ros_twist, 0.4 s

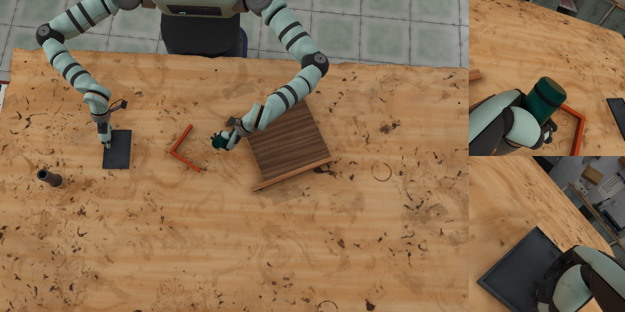R 623 -285 12, 0 0 -100, 100 -3 0, 3, tips 15 28 91, 15 50 92, 5 36 63. L 633 93 137, -28 -83 -48, -79 -8 61, 0, tips 10 -43 99, 16 -40 103, 4 -31 96. Base. Camera 1035 175 1466, -25 -1 -97, -5 100 1

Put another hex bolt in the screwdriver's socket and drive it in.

right_twist: {linear: {x: -0.002, y: 0.001, z: -0.026}, angular: {x: 0.00, y: 0.00, z: 0.00}}
right_gripper: {position: 0.000}
right_thumb: {thumb_x: 0.000, thumb_y: 0.007, thumb_z: 0.000}
right_index: {index_x: 0.002, index_y: -0.007, index_z: -0.001}
right_middle: {middle_x: 0.000, middle_y: 0.000, middle_z: 0.000}
left_twist: {linear: {x: -0.010, y: 0.007, z: -0.012}, angular: {x: 0.00, y: 0.00, z: 0.00}}
left_gripper: {position: 0.000}
left_thumb: {thumb_x: 0.000, thumb_y: 0.000, thumb_z: 0.000}
left_index: {index_x: 0.000, index_y: 0.000, index_z: 0.000}
left_middle: {middle_x: 0.000, middle_y: 0.000, middle_z: 0.000}
cmd_vel: {linear: {x: 0.000, y: 0.000}, angular: {z: 0.000}}
